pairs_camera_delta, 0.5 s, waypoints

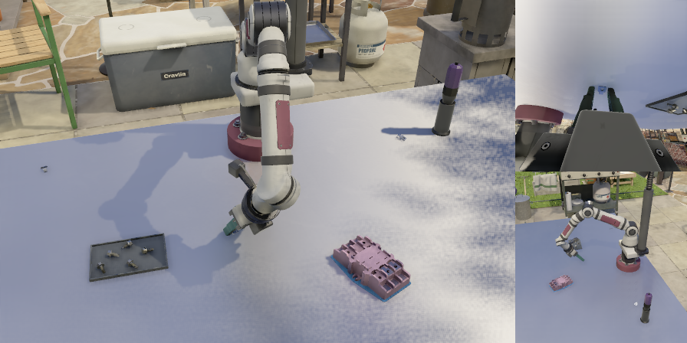R -45 115 1072, -33 35 87, -82 34 -45, 24. Camera 744, -1 -80 -59

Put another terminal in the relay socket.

position x=-1 y=-1 z=-1 rotation rx=-0.1 ry=+0.0 rz=+0.0 grip=-6
